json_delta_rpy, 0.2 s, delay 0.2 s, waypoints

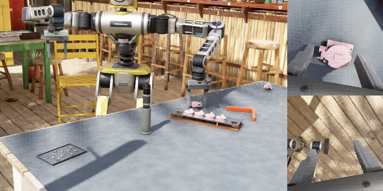R 418 -252 247, 1 0 -100, 31 -95 0, 64. L 360 429 33, 0 0 -100, 30 -95 0, 72. Base. Camera 2145 384 589, -95 -12 -29, -13 99 2

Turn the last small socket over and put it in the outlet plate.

{"right": {"position": {"x": -0.5, "y": -0.4, "z": 0.0}, "rotation": {"roll": 0.1, "pitch": 0.2, "yaw": -0.4}}, "left": {"position": {"x": 0.1, "y": -0.1, "z": 0.2}, "rotation": {"roll": -0.2, "pitch": -0.4, "yaw": 0.0}, "grip": 0.17}, "base": {"forward": 0.1, "left": 0.1, "turn_left": 0.0}}
